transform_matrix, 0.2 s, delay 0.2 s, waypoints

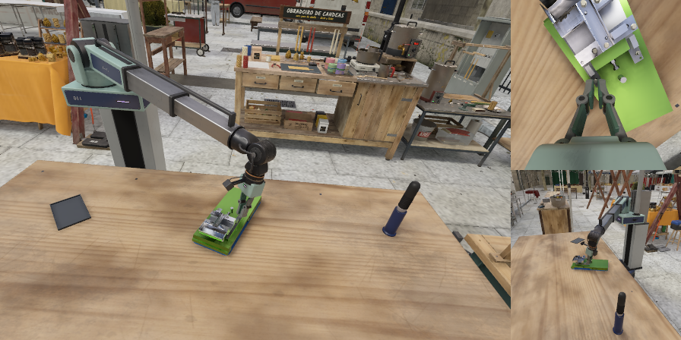R 651 711 64, 15 -21 -97, -80 -60 1, 6. Base. Camera 1292 711 686, -82 4 -57, -1 100 8
matrix: 0.587 -0.796 0.146 0.651 -0.769 -0.605 -0.208 0.711 0.254 0.010 -0.967 0.064; gripper: 0.006
base: 0.000 0.000 0.000

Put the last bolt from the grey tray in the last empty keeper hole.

matrix: 0.584 -0.800 0.138 0.649 -0.774 -0.600 -0.200 0.710 0.243 0.010 -0.970 0.058; gripper: 0.001
